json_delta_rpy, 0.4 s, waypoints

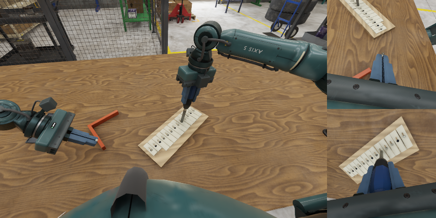R 467 -165 137, -3 12 -99, 25 -96 -13, 28. L 374 161 96, -11 -80 -60, -98 17 -5, 2. Base. Camera 109 -14 478, 68 -12 -72, -17 -99 0

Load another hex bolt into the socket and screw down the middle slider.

{"right": {"position": {"x": 8.0, "y": -32.6, "z": -5.4}, "rotation": {"roll": 14.9, "pitch": 3.6, "yaw": 0.6}, "grip": 0.00}, "left": {"position": {"x": -0.4, "y": 0.5, "z": -0.6}, "grip": 0.00}, "base": {"forward": -0.1, "left": -0.8, "turn_left": 0.0}}
